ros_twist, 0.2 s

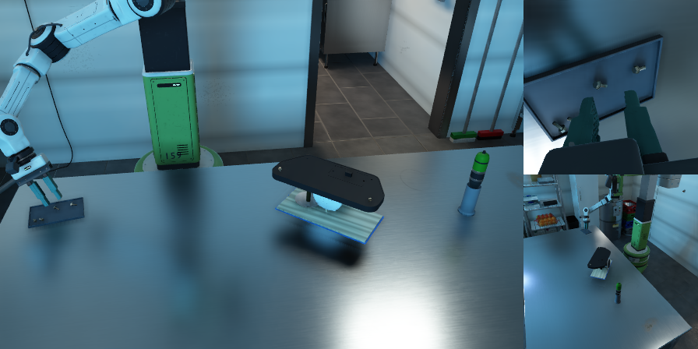R 573 -327 45, 25 40 -88, -26 90 34, 28. Base. Camera 1736 107 844, -83 12 -55, 14 99 0

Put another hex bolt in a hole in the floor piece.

twist: {linear: {x: -0.006, y: -0.006, z: 0.013}, angular: {x: 0.24, y: -0.70, z: 0.77}}
gripper: {position: 0.028}
cmd_vel: {linear: {x: 0.000, y: 0.000}, angular: {z: 0.00}}
